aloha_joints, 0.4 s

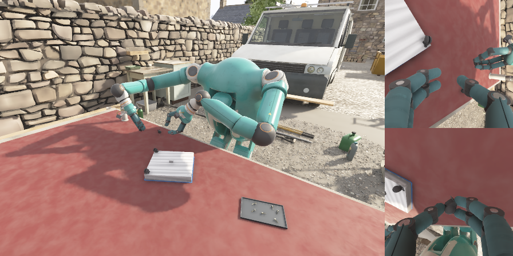R joints 47 72 -18 93 105 -96 143, 444 -323 849, -19 48 -86, -49 -80 -34, 14, tips 0 -15 145, 12 17 147, -12 16 146. L joints 80 32 -56 119 -130 69 7, 418 -134 897, 26 -64 -72, -9 -76 65, 25, tips 0 22 145, 12 -21 146, -12 -21 146. Torso joints 419. Base. Camera 1048 486 1312, -72 -55 -43, -61 79 2
[1.397, 0.551, -0.979, 2.083, -2.264, 1.210, 0.117, 0.20, 0.000, 0.022, 0.145, 0.012, -0.021, 0.146, -0.012, -0.021, 0.146, 0.828, 1.250, -0.315, 1.616, 1.831, -1.678, 2.488, 0.11, 0.000, -0.015, 0.145, 0.012, 0.017, 0.147, -0.012, 0.016, 0.146, 0.419, 0.000, 0.000, 0.000]

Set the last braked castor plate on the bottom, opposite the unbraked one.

[1.395, 0.515, -0.999, 2.037, -2.292, 1.190, 0.109, 0.20, 0.000, 0.023, 0.145, 0.012, -0.021, 0.146, -0.012, -0.021, 0.146, 0.886, 1.093, -0.338, 1.693, 1.874, -1.640, 2.436, 0.00, 0.000, -0.006, 0.142, 0.012, 0.008, 0.144, -0.012, 0.009, 0.144, 0.419, 0.000, 0.000, 0.000]
